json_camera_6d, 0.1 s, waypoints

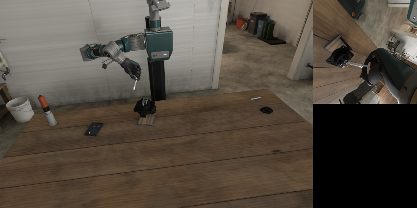R -107 -137 1107, 55 80 -25, 44 -3 90, 0, tips 18 37 106, 18 57 107, 6 45 63, -10 43 56, -22 42 51. Base. Camera 761, -6 -83 -56
{"arm": {"position": [-0.107, -0.137, 1.107], "rotation": [-0.709, 0.602, 0.368, 0.443, -0.025, 0.896], "gripper": 0.000, "thumb": [0.018, 0.037, 0.106], "index": [0.018, 0.057, 0.107], "middle": [0.006, 0.045, 0.063], "ring": [-0.010, 0.043, 0.056], "little": [-0.022, 0.042, 0.051]}, "base": [0.000, 0.000, 0.000]}

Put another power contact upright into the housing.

{"arm": {"position": [-0.105, -0.117, 1.121], "rotation": [-0.708, 0.602, 0.369, 0.439, -0.034, 0.898], "gripper": 0.000, "thumb": [0.019, 0.042, 0.103], "index": [0.019, 0.053, 0.104], "middle": [0.006, 0.045, 0.063], "ring": [-0.010, 0.043, 0.056], "little": [-0.022, 0.042, 0.052]}, "base": [0.000, 0.000, 0.000]}
